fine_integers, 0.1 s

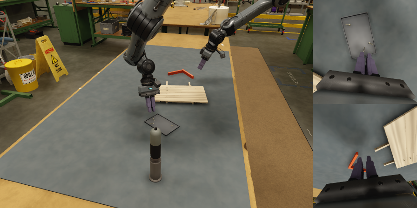R 308 -292 115, 33 9 -94, -26 97 0, 14. L 292 216 55, -30 17 -94, 49 87 0, 9. Base. Camera -255 855 626, 53 -65 -54, -78 -63 1
30818,-29179,11456,-3630,27716,647,1396,29206,21602,5503,-7103,-27102,-1299,905,0,0,0

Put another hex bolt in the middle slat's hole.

30817,-29179,11456,-3630,27716,647,1396,28680,21795,4995,-6940,-26941,-1317,953,12,-25,2
